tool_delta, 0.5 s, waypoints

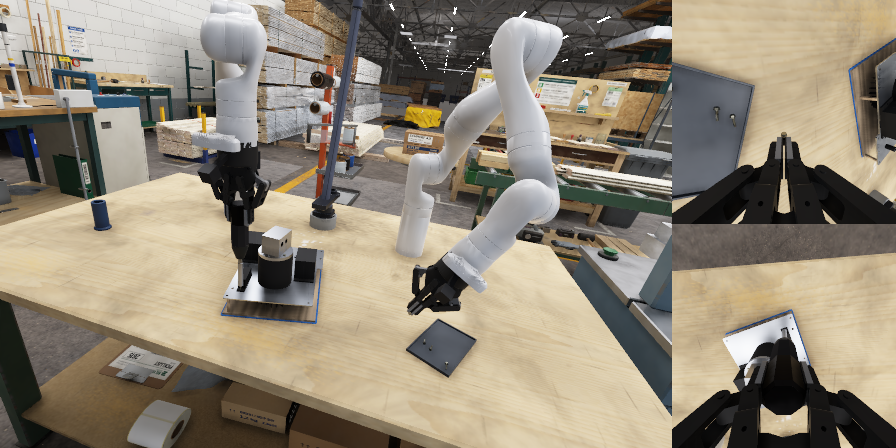R -171 263 634, 1 100 1, -94 1 35, 34. L 225 429 602, -46 88 14, -79 -48 39, 2. Camera 501, 4 39 92, 99 -10 0

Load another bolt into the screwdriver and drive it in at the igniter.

R500500498500500500490 L503514503491504542498
